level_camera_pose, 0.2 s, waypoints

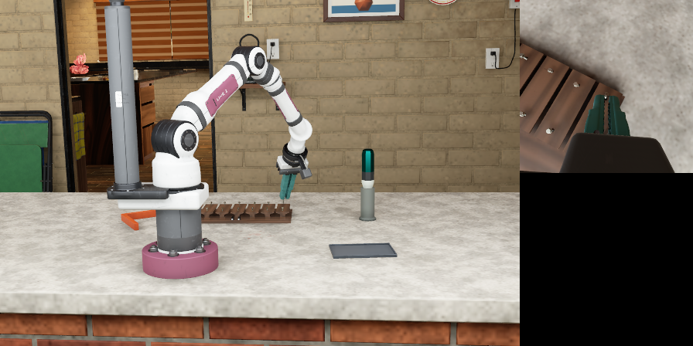R 64 429 1970, -17 85 50, 95 0 31, 5. Camera 487, 0 18 98, 100 2 0
R516607742483585550595500531005

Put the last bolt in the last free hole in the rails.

R516608742486585550595497531000
